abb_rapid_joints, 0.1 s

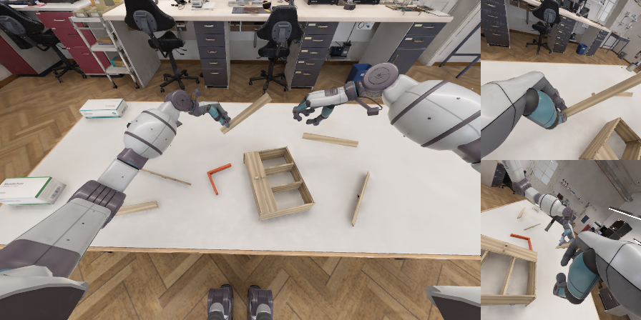R joints 72 61 -54 99 114 -59 -59, 685 -244 275, 13 25 -96, 16 95 27, 8, tips 24 38 134, 26 79 135, 8 54 92. L joints 57 30 -33 84 73 -64 33, 787 79 172, -27 -69 -67, -96 18 20, 0, tips 22 -47 153, 31 -65 155, 6 -68 154. Torso joints 513. Base. Camera 165 1 715, 59 1 -81, 2 -100 0
T_ROB_R: MoveAbsJ [71.9,60.9,-54.0,98.8,113.7,-59.0,-59.1], vmax, fine, tool0;
T_ROB_R: g_MoveTo 8.5;
T_ROB_R: Set_thumb [24.3,37.5,133.5];
T_ROB_R: Set_index [26.4,78.6,135.3];
T_ROB_R: Set_middle [8.5,54.2,92.3];
T_ROB_L: MoveAbsJ [56.6,30.2,-33.2,84.5,72.7,-63.5,32.7], vmax, fine, tool0;
T_ROB_L: g_MoveTo 0.0;
T_ROB_L: Set_thumb [21.5,-46.9,153.1];
T_ROB_L: Set_index [30.5,-65.2,155.0];
T_ROB_L: Set_middle [5.9,-67.7,154.5];
Set_torso [512.8];
Set_base [0.0,0.0,0.0];

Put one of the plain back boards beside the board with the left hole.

T_ROB_R: MoveAbsJ [70.5,58.2,-51.9,98.6,118.6,-63.0,-67.6], vmax, fine, tool0;
T_ROB_R: g_MoveTo 8.9;
T_ROB_R: Set_thumb [24.0,36.9,133.9];
T_ROB_R: Set_index [26.4,79.3,135.6];
T_ROB_R: Set_middle [8.5,54.3,92.9];
T_ROB_L: MoveAbsJ [54.0,30.0,-30.4,85.6,79.8,-61.3,21.0], vmax, fine, tool0;
T_ROB_L: Set_thumb [24.4,-64.9,147.0];
T_ROB_L: Set_index [29.3,-52.6,150.0];
T_ROB_L: Set_middle [6.5,-63.4,152.8];
Set_base [-0.1,-0.1,0.0];
